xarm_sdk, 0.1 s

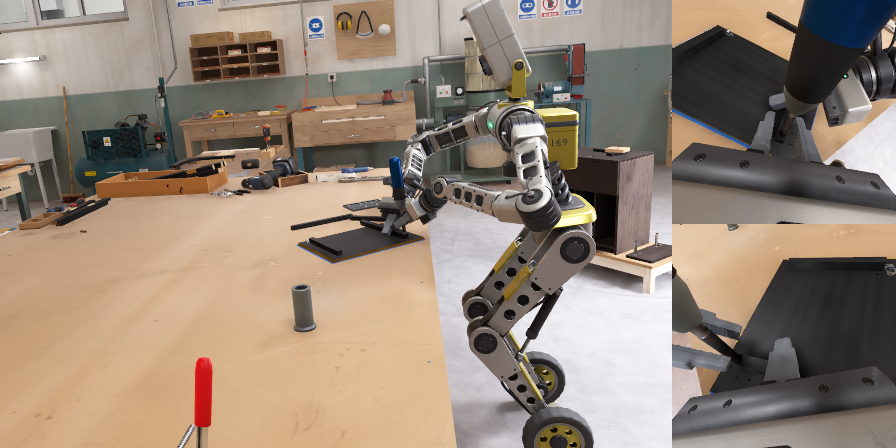R 436 131 23, 36 73 -58, 90 -44 1, 0. L 385 159 58, 61 -54 -57, -62 -78 7, 26. Base. Camera 317 1846 521, 15 -95 -26, -99 -13 -8
right.set_servo_cartesian([435.7, 131.1, 22.7, 179.4, -54.6, 64.2])
right.set_gripper_position(0)
left.set_servo_cartesian([384.8, 158.9, 58.4, 172.9, -54.7, -32.7])
left.set_gripper_position(204)
base.move(0.0, 0.0, 0.0)

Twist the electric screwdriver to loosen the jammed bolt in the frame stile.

right.set_servo_cartesian([434.9, 127.4, 2.2, 180.0, -51.9, 63.3])
left.set_servo_cartesian([386.5, 159.6, 57.2, 173.1, -54.8, -33.0])
base.move(-0.1, 0.0, 0.0)
